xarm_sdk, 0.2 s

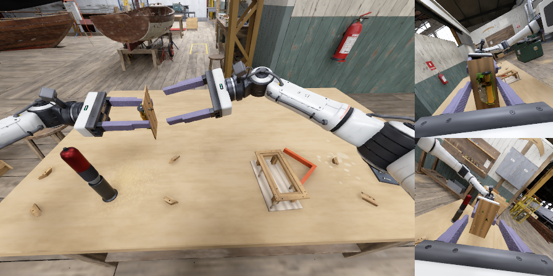R 529 92 1037, -7 97 -22, 88 16 45, 90. L 531 164 1012, 9 -99 -6, -96 -7 -29, 73. Base. Camera 153 -3 1258, 73 -2 -68, -3 -100 0
right.set_servo_cartesian([529.2, 91.7, 1037.3, 115.9, -60.2, 161.2])
right.set_gripper_position(599)
left.set_servo_cartesian([531.0, 163.9, 1012.0, -102.7, -73.0, -162.5])
left.set_gripper_position(483)
base.move(0.0, 0.0, 0.0)

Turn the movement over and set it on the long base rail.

right.set_servo_cartesian([528.6, 93.4, 1037.0, 115.9, -60.1, 161.1])
left.set_servo_cartesian([521.8, 153.2, 1030.4, -79.4, -67.9, -185.6])
left.set_gripper_position(444)
